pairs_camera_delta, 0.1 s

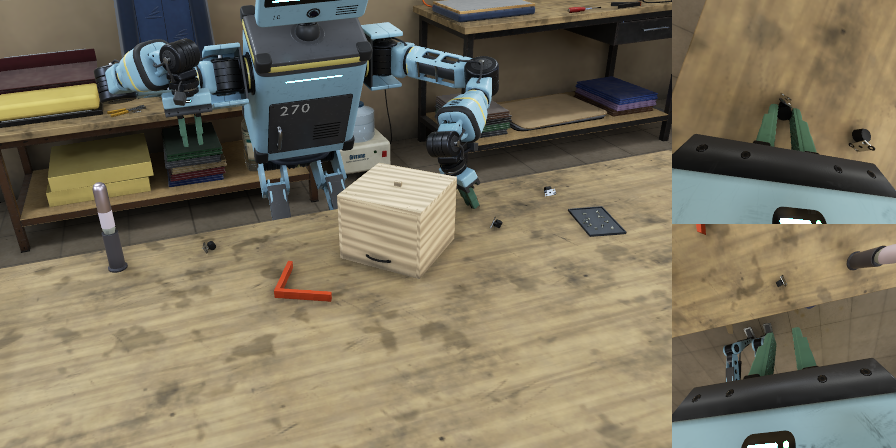R -354 -207 1645, 4 88 47, -96 17 -24, 24. L 379 -62 1863, 46 71 53, 43 35 -83, 18. Base. Camera 1622, -5 -88 -47

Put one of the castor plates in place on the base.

L: position x=+0 y=-6 z=-3 grip=-18 | base forward=+0 left=+0 turn_left=+0.0
